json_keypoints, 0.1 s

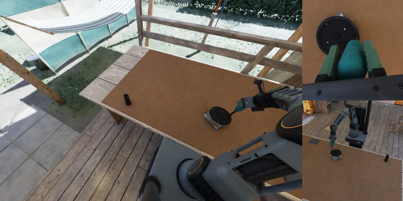R 514 -157 240, 42 6 -90, 43 -89 14, 37. Base. Head 25 56. Camera 4 196 736, 51 24 -83, 42 -91 0
{"arm": {"points": [463.0, -164.2, 348.6, 501.5, -131.7, 236.0, 526.0, -183.0, 244.2]}, "base": [0.0, 0.0, 0.000], "head": [0.437, 0.977]}

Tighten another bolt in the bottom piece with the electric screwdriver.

{"arm": {"points": [464.2, -165.0, 343.9, 504.0, -136.0, 232.0, 524.3, -178.6, 238.3]}, "base": [0.1, 0.0, 0.000]}
